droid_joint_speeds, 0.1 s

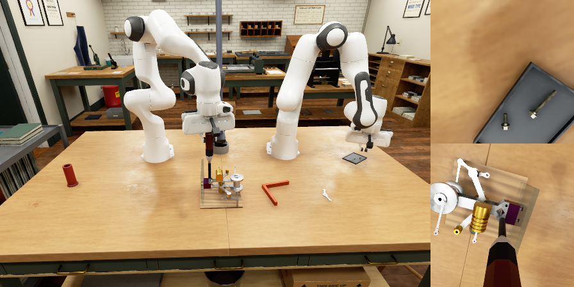R joints 12 -10 27 138 5 51 21, 422 -61 273, 0 -1 -100, 26 -97 1, 28. L joints -62 12 -12 154 10 15 -108, 155 757 70, 0 0 -100, -41 -91 0, 10. Camera 1300 -54 674, -90 2 -43, 2 100 -1

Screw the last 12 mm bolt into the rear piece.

[0.01, -0.10, -0.02, -0.05, 0.04, 0.15, -0.03, 1.00, 0.00, 0.00, 0.00, 0.00, 0.00, 0.00, 0.00, 0.88]
